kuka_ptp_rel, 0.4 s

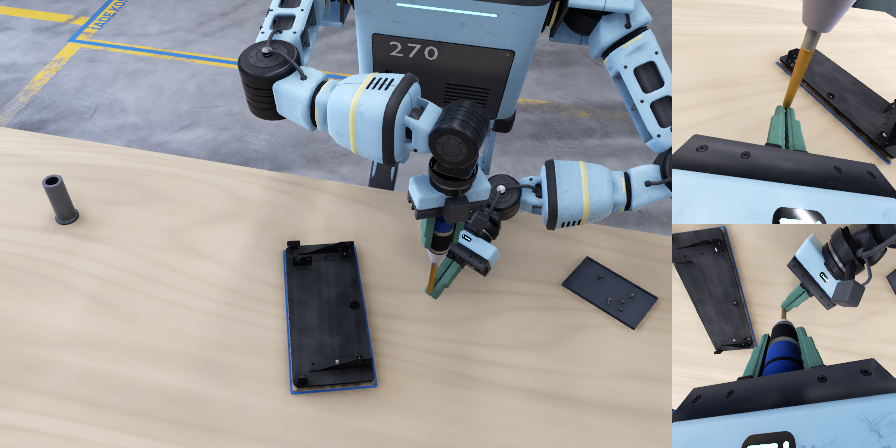R joints 107 3 -85 82 -95 94 52, 476 54 209, 0 0 -100, -44 90 0, 35. L joints 72 40 -97 118 -17 -53 -97, 464 60 58, 76 -44 -48, -50 -87 0, 2. Torso joints 446. Base. Camera 1185 43 959, -67 -15 -72, -23 97 1

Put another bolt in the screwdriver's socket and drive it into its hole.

R: PTP_REL {A1 0.01, A2 0.48, A3 -0.01, A4 0.53, A5 -0.13, A6 -0.45, A7 -3.93}
R: GRIP(25.2)
L: GRIP(2.8)
